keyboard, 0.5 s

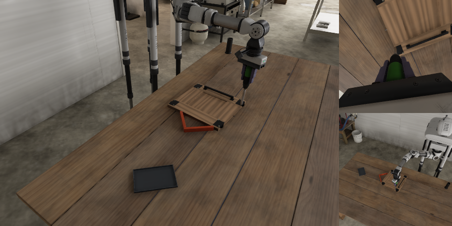R 360 508 939, 0 100 1, -66 0 75, 32. Base. Camera 672, 0 60 80, 100 0 0

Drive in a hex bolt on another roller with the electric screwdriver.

> f8 x32
